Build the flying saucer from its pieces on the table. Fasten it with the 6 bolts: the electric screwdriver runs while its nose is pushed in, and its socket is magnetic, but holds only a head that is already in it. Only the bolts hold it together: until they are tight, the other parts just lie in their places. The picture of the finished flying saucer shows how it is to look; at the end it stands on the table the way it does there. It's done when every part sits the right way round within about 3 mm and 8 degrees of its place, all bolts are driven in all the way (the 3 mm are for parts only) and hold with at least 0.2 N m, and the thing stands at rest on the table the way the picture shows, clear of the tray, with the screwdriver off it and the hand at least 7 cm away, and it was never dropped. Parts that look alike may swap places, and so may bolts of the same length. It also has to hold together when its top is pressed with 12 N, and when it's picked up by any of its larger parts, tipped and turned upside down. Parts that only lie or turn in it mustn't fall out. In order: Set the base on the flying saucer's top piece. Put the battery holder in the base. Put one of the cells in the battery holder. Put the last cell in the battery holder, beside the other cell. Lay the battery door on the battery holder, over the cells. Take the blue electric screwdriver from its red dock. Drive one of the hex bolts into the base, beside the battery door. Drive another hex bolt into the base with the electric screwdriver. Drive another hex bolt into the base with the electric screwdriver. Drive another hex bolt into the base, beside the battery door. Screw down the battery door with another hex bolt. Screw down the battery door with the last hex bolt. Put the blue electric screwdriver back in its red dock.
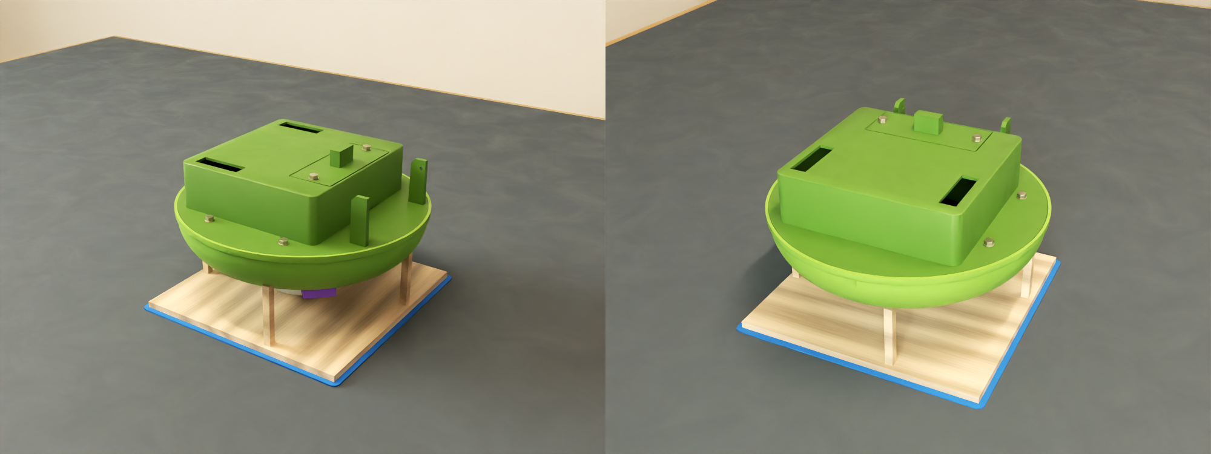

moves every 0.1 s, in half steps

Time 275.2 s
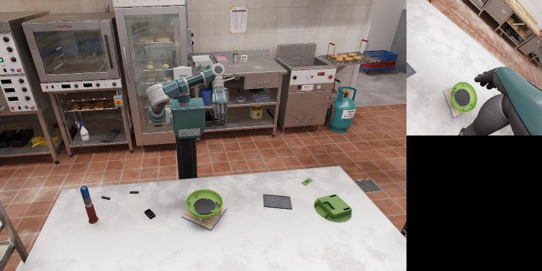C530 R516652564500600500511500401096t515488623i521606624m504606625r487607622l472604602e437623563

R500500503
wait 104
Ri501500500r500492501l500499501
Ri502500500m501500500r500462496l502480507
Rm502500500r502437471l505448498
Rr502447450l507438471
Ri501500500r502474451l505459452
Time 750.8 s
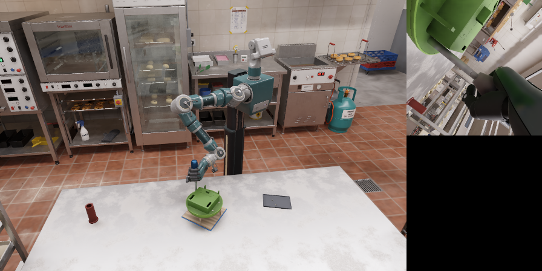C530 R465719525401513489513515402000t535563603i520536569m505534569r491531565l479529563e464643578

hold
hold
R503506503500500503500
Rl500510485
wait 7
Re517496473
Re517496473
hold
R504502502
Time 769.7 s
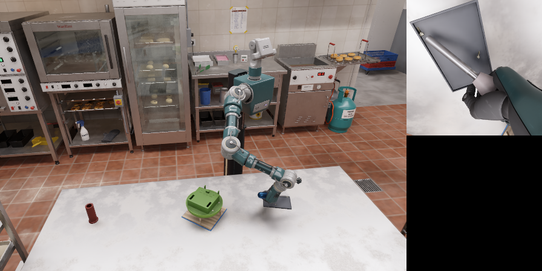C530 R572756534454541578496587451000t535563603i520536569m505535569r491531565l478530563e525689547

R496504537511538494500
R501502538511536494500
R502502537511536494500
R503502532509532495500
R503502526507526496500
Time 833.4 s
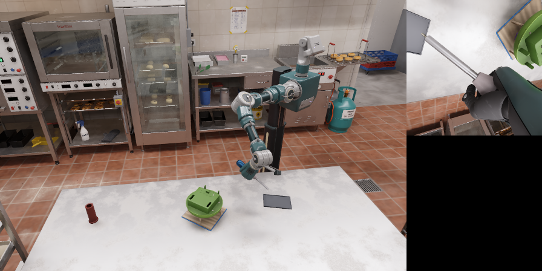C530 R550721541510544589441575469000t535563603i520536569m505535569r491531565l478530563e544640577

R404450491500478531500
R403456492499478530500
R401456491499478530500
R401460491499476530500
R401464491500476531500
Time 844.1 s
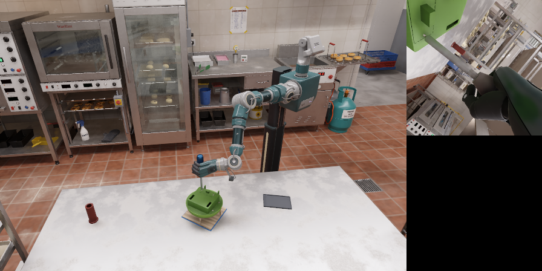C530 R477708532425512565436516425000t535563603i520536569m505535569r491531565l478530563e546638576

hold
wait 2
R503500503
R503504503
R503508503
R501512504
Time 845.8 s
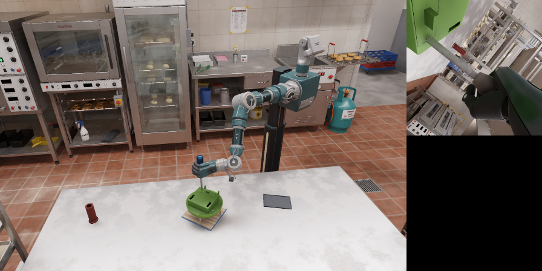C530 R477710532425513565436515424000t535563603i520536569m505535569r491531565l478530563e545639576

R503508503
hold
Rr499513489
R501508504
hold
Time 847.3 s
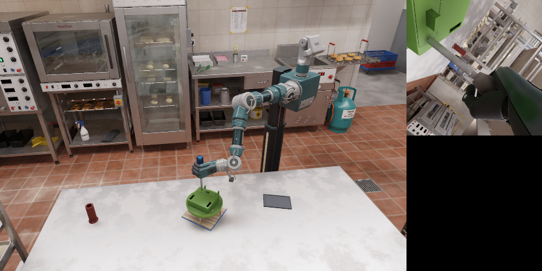C530 R477710532425513565436515424000t535563603i520536569m505535569r491531565l479530563e545640576

hold
Rr498513490
R501508504
hold
Rl501510485
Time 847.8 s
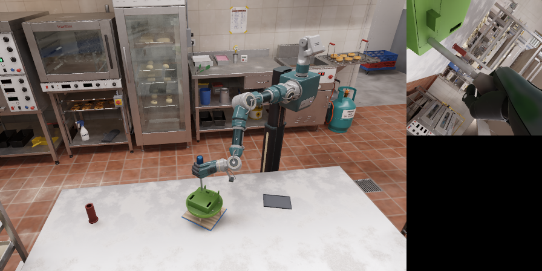C530 R477710532425513565437515424000t535563603i520536569m505535569r491531565l479530563e545640576

R503508503
hold
Rm500512491
hold
Rl500509485
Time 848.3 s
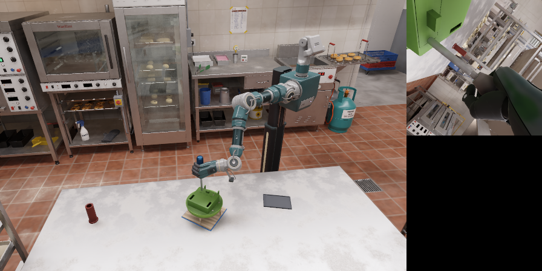C530 R477710532425513565437515424000t535563603i520536569m506535569r491531565l479530563e545640576

R504508505
hold
R501508504
R501510504i501509486r499513489
hold
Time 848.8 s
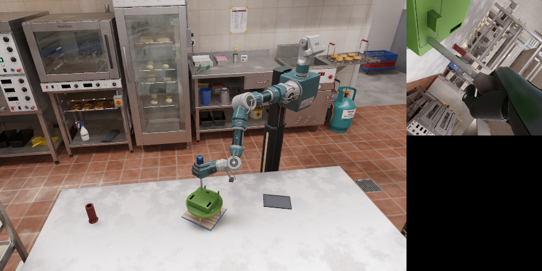C530 R477710532425513565437515424000t535563603i520536569m506535569r491531565l478530563e545640576

R503508503
Rm500512490
hold
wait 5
Re492526506
hold
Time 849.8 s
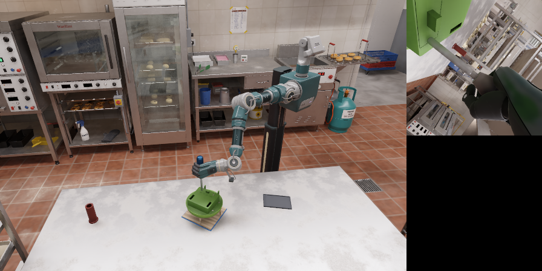C530 R477710532425513565437515424000t535563603i520536569m506535569r491531565l478530563e545640576

R503504503
R504500502
R504496502
R504494502
R504492502
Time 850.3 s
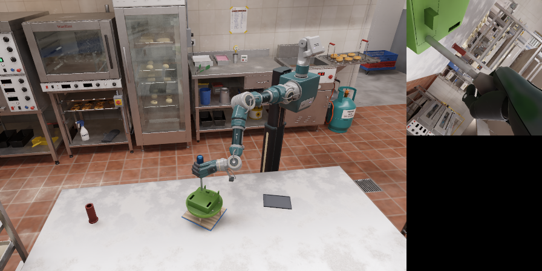C530 R477709532425513565437516424000t535563603i520536569m506535569r491531565l479530563e544640577

R503490500
R503482497
R502478496
R502480496m499512490
Rr498513489
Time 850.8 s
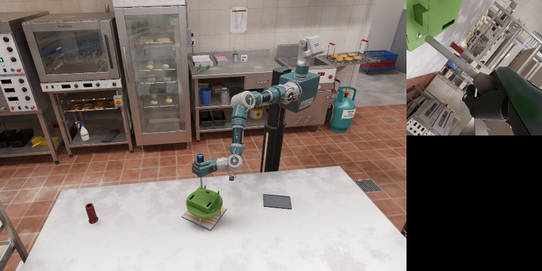C530 R477706531425511565436516425000t535563603i520536569m506535569r491531565l479530563e545638577

hold
Rl500509485
hold
hold
hold
hold
hold
hold
hold
Rm500512490
hold
hold
hold
hold
hold
hold
hold
hold
hold
hold
hold
Ri500509485
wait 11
R503492503i501509486
R503482503r499513489
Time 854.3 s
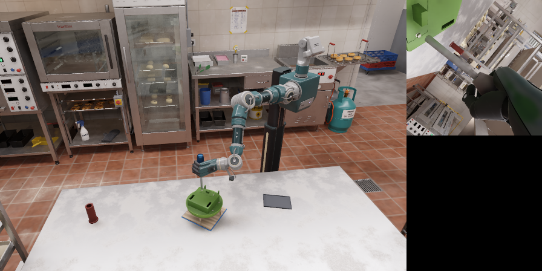C530 R477706531425511565436516425000t535563603i520536569m505535569r491531565l478530563e545638577

R503474503
R503474503
R503480503
hold
hold
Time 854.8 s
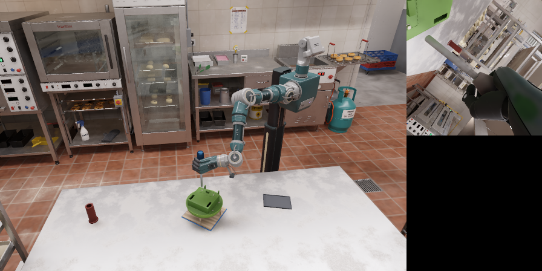C530 R477702531425511565436516425000t535563603i520536569m506535569r491531565l478530563e545634578

Rl501509484
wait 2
B499498500
B497494500
B494490500
B491486500
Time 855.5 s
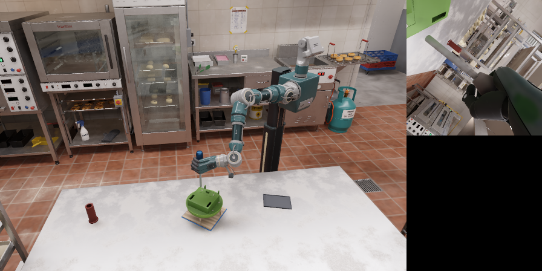C530 R475702530425511565436515425000t535563603i520536569m506535569r491531565l479530562e543635577

Rl500510485 B489482500
B487478500
Rr498513489 B486475500
B484471501
B482468501
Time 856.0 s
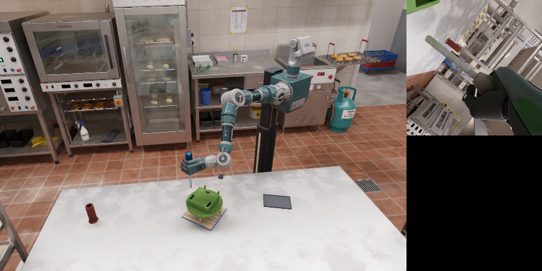C530 R462702529425511565436516425000t535563603i520536569m506535569r491531565l479530563e529635576

B480465501
B478463500
B477461500
B475459500
B475457501
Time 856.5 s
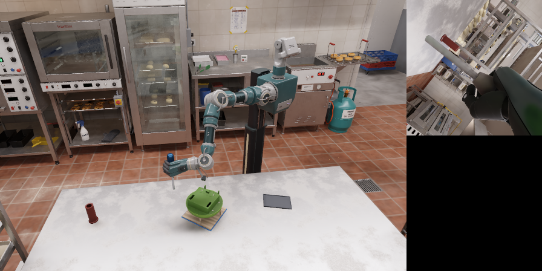C530 R439702526425511565436516424000t535563603i520536569m506535569r491531565l479530563e507635573

B474455501
B473453501
Ri501509485 B472452500
B472452500
B472452500
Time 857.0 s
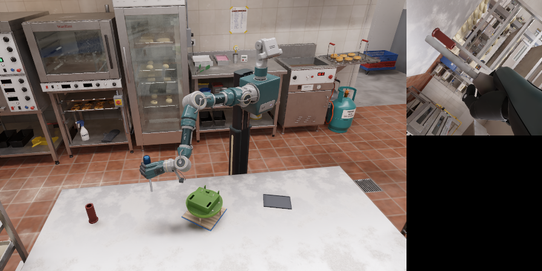C530 R411702522425511565437516424000t535563603i520536569m506535569r491531565l479530563e479635570

B472453501
B473453501
B473454501
B474455500
Rl500510486 B474456500
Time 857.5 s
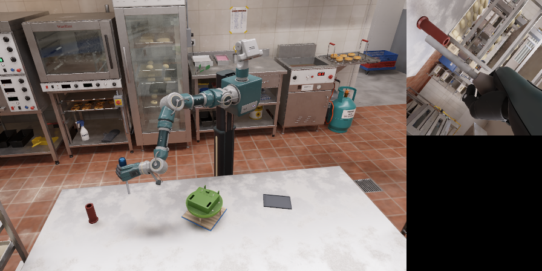C530 R384702519425511565437516424000t535563603i520536569m506535569r491531565l479530563e451634566

B476458500
B477460501
B479463501
B480465501
B481468500
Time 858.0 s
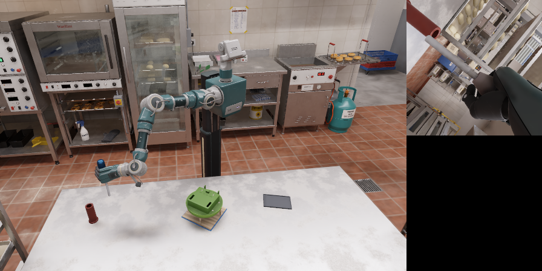C530 R361702516425511565437516424000t535563603i520536569m506535569r491531565l479530563e428634563

B483471500
B485475500
B488479501
B490482501
B492486500
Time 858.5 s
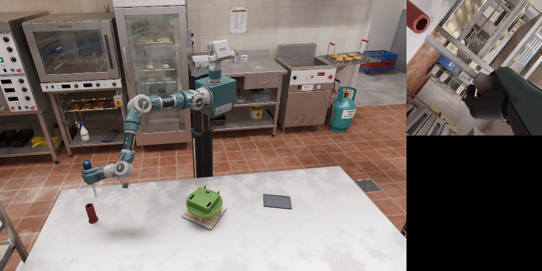C530 R346702514425511565437516424000t535563603i520536569m506535569r491531565l479530563e414634561

Rr499513490 B494490500
B496494500
Rl500509485
hold
hold
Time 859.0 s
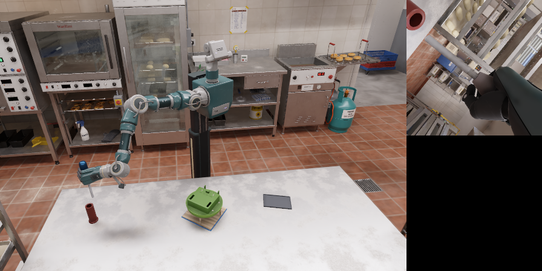C530 R343702513425511565437515424000t535563603i520536569m506535569r491531565l478530563e410634561

hold
hold
Rr498513489
hold
hold
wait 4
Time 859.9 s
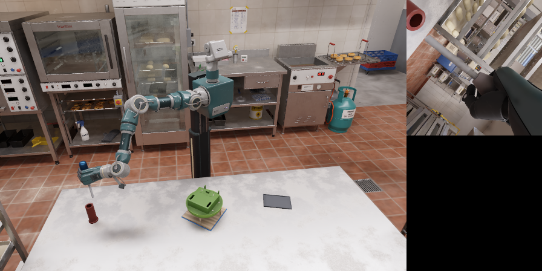C530 R343702513425511565437516424000t535563603i520536569m506535569r491531565l478530563e410634561

R496498498499494498500
R489500493499486498500
R480504491499478498500
R471510487497472500500
R470520486498470501500
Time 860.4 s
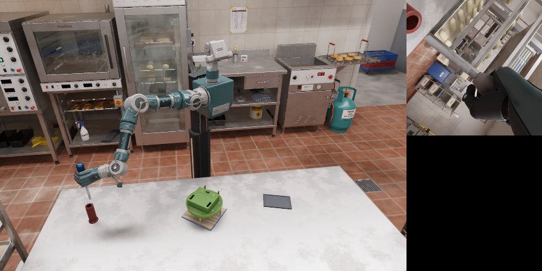C530 R338704510415511551451515414000t535563603i520536569m506535569r491531565l478530563e411633561

R473528486499472498500
R482530491499480498500
R492524496499488498500
R498514501499494498500
hold
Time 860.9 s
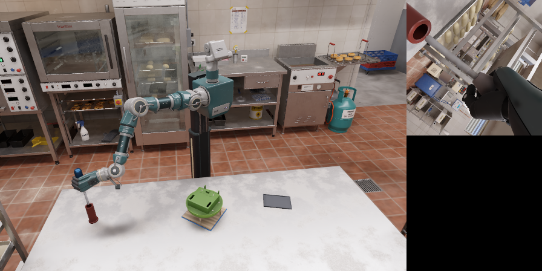C530 R334710507409511540462515409000t535563603i520536569m506535569r491531565l478530563e410636561

R503498503
hold
Ri500509486
Rr499513489
Rm499512491
hold
hold
hold
Ri501509486
hold
Rm500512490
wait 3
R503510503
R503528503500498500500
R501548502
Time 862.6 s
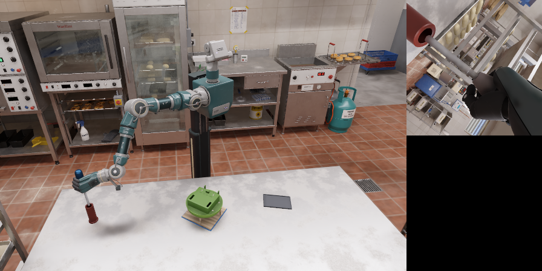C530 R334712507409512540462515409000t535563603i520536569m505535569r491531565l478530563e410639561

R501558502
R501564502
R500564503
R501552502r498513489
R503540503
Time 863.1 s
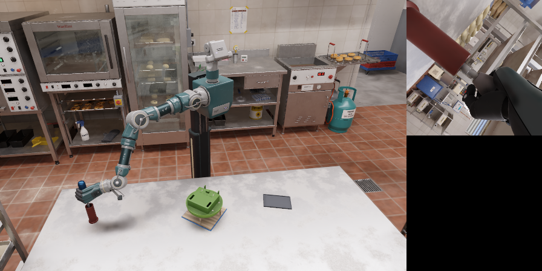C530 R334729507409511539462516409000t535563603i520536569m505535569r491531565l478530563e409655561

R503520503
hold
hold
hold
R503498503
hold
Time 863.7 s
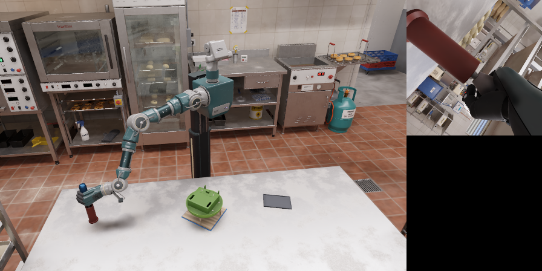C530 R334732507409511539463515408000t535563603i520536569m505535569r491531565l478530563e409658561

hold
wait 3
R503504503
R504512505
R507518505
R504516505
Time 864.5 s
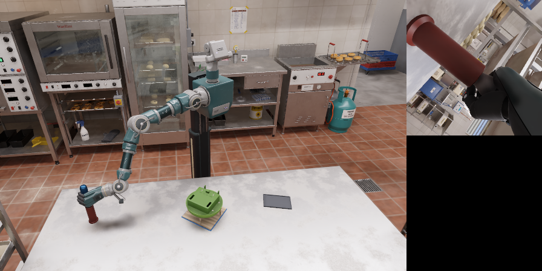C530 R334735507409511539463515408000t535563603i520536569m505535569r491531565l478530563e410660561

R503510503
hold
hold
hold
R501500504500500500500i500502498m500501499r500503497l500505494
Rt499499503i500500505m500502500
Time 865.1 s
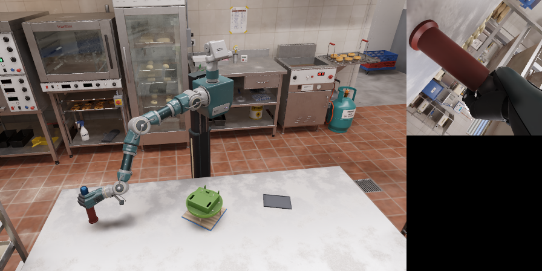C530 R334737507409511539462515409000t535563603i520536570m505535570r491531565l478530563e410663561

Rt498484514i501503529m500503513r500502504l500505495
R501498504t494455523i502528551m499526543r498511533l500503513
Rt489440518i502562548m499553552r496541553l497522538
Rt483450508i502563525m499561539r498572547l493557541
Rt488466498i500538502m499541513r498564522l494570521
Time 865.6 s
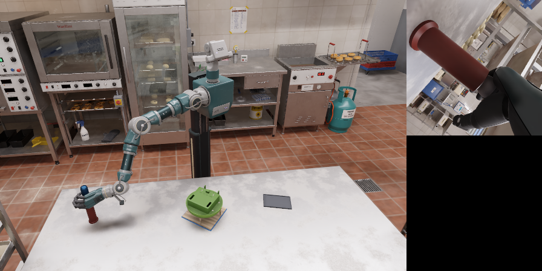C530 R334737507409511539462515409045t528513627i522579627m504569621r489553612l477540594e410663561

Rt490482496i499513497m500523500l497547501
Ri499506498m500512498r500512498l501521493
Ri500503499l501507496
R510498500i500501500m500504500
R525496492
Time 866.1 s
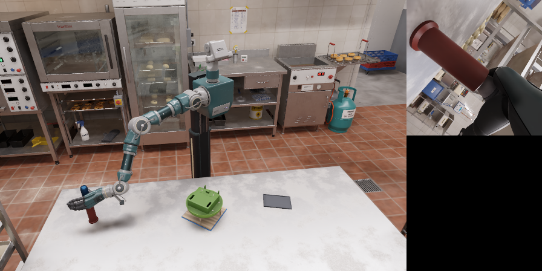C530 R335737507409511539462515409096t515488623i521604624m504606625r488606622l472603603e410662561

R550492482i500501500
R576490473i500502500
R590488467
R593488465
R578488469
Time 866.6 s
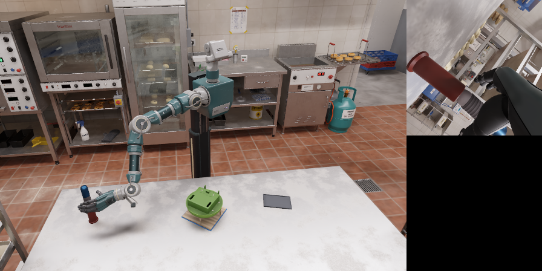C530 R353735499409511539463515408096t515488623i521604625m504607625r488606622l472602603e411662560

R559492477
R534492488
R515496496
hold
hold
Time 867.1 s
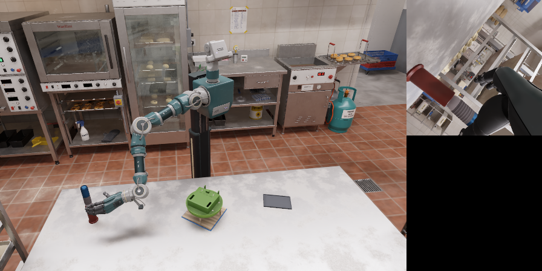C530 R362733495409511539463515409096t515488623i521604625m504607625r488606622l472602603e412664559

hold
hold
hold
hold
hold
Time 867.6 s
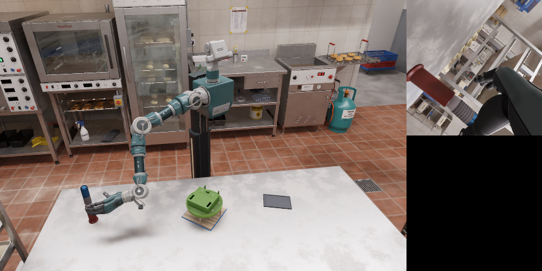C530 R362734496409511539463515409096t515488623i521604625m504607625r488606622l472602603e412664559

hold
hold
hold
hold
hold
